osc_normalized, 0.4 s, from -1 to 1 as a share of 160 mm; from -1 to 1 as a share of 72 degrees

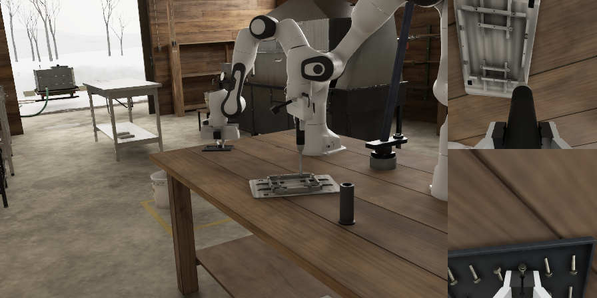R 370 -721 15, 0 0 -100, -70 71 0, 2. L 354 -65 210, 1 0 -100, -31 -95 0, 31. Camera 1281 1202 523, -42 -87 -24, -89 45 -6

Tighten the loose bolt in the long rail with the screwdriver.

[0.000, 0.000, 0.000, 0.000, 0.000, 0.000, 1.00, -0.001, 0.003, 0.051, -0.001, 0.000, 0.009, 0.99]
